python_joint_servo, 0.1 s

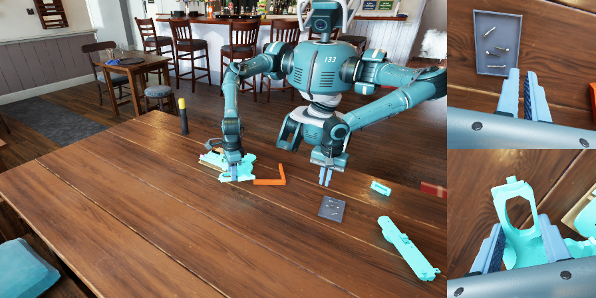R joints 91 8 -122 48 -66 68 77, 597 -106 837, -1 0 -100, -66 -75 1, 41. L joints 103 39 -123 94 -81 66 -129, 487 214 869, -1 1 -100, 1 -100 -1, 8. Torso joints 379. Base. Camera 1279 373 1443, -69 -52 -51, -59 80 -3
right.servo_j([1.595, 0.135, -2.131, 0.841, -1.155, 1.188, 1.342])
right.gripper.move(0.041)
left.servo_j([1.798, 0.678, -2.143, 1.642, -1.409, 1.146, -2.259])
left.gripper.move(0.008)
torso.move(0.379)
base.move(0.000, 0.000, 0.000)

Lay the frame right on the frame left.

right.servo_j([1.604, 0.149, -2.134, 0.870, -1.158, 1.182, 1.361])
right.gripper.move(0.031)
left.servo_j([1.798, 0.678, -2.143, 1.643, -1.409, 1.146, -2.258])
left.gripper.move(0.009)
